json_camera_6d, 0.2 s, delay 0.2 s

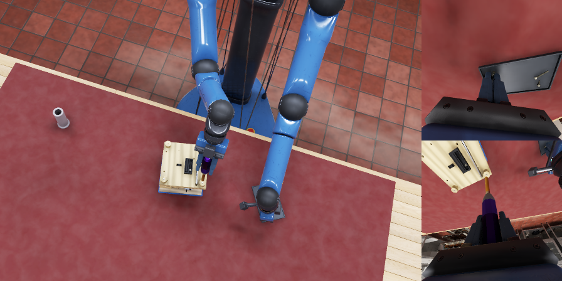R -18 90 1436, -22 78 59, 95 30 -5, 34. L 222 287 1697, 13 43 90, 18 -90 40, 7. Base. Camera 1660, 9 -40 -91
{"right": {"position": [-0.018, 0.090, 1.436], "rotation": [0.216, -0.546, 0.809, 0.951, 0.304, -0.049], "gripper": 0.034}, "left": {"position": [0.222, 0.287, 1.697], "rotation": [-0.975, -0.111, 0.192, 0.181, -0.897, 0.402], "gripper": 0.007}, "base": [0.000, 0.000, 0.000]}

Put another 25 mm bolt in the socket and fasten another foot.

{"right": {"position": [-0.018, 0.090, 1.435], "rotation": [0.217, -0.546, 0.809, 0.951, 0.304, -0.050], "gripper": 0.024}, "left": {"position": [0.222, 0.287, 1.699], "rotation": [-0.975, -0.111, 0.192, 0.181, -0.898, 0.401], "gripper": 0.000}, "base": [0.000, 0.000, 0.000]}
